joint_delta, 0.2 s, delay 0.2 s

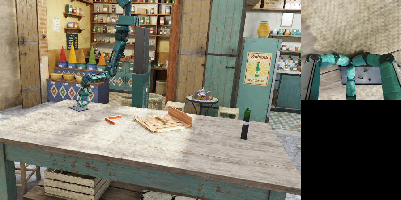R joints -63 16 69 -34 -96 -59, 315 324 7, 7 16 -98, -56 82 9, 9, tips 0 -13 137, 11 6 137, -11 6 136. Torso joints 739. Base. Camera -733 2298 605, 21 -95 -23, -97 -23 5

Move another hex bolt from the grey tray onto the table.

R502490600491427446499t500499500i501501500m501500500 B500500500
